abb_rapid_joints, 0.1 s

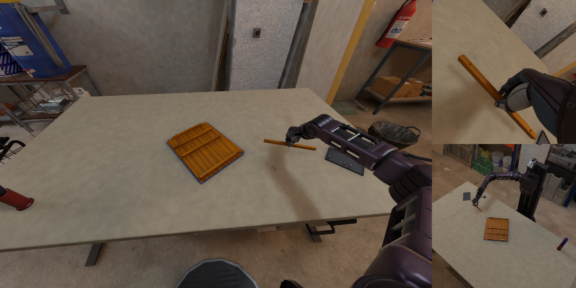R joints 70 64 -79 81 63 -49 33, 576 -386 66, 0 0 -100, 99 -14 0, 8, tips 13 28 105, 18 49 105, 3 48 105, -11 46 103, -23 44 92. Torso joints 583. Base. Head -5 45. Camera 132 -10 546, 70 -6 -71, -9 -100 0
MoveAbsJ [69.9,64.2,-78.6,80.7,63.0,-49.2,32.9], vmax, fine, tool0;
g_MoveTo 7.6;
Set_thumb [13.0,28.3,105.2];
Set_index [17.6,49.1,105.5];
Set_middle [3.2,48.0,105.0];
Set_ring [-10.5,45.8,102.8];
Set_little [-23.5,44.2,92.0];
Set_torso [583.0];
Set_base [0.0,0.0,0.0];
Set_head [-5.2,45.5];

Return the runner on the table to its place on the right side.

g_MoveTo 0.0;
Set_thumb [12.1,33.3,103.1];
Set_index [17.3,46.4,104.6];
Set_middle [3.3,47.2,104.7];
Set_ring [-10.5,43.8,101.8];
Set_little [-23.4,44.2,92.0];
